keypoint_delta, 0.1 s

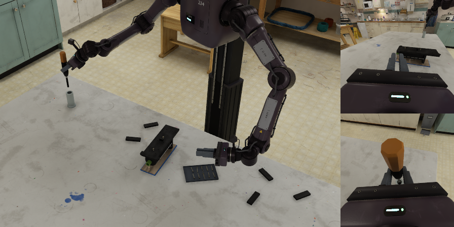R -535 1091 1801, -74 64 18, 24 0 97, 28. L 137 1164 1251, -97 10 20, 21 10 97, 10. Base. Camera 1332, 1 61 79, 100 -1 0

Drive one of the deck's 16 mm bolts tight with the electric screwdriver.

R501500500506499527492499473 L500500500501500500501500500 B500500500
